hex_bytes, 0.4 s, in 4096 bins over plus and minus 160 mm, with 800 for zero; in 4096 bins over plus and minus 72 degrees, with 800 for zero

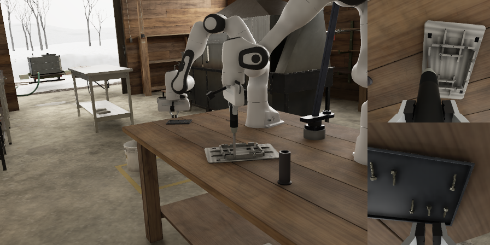R -89 488 2155, -1 100 0, -100 -1 6, 9. L 182 307 1394, -3 100 -1, -11 0 99, 31. Camera 523, -2 24 97, 100 6 0

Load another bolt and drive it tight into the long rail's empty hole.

8137FC8AC80080080FE22800800832800800800FEE
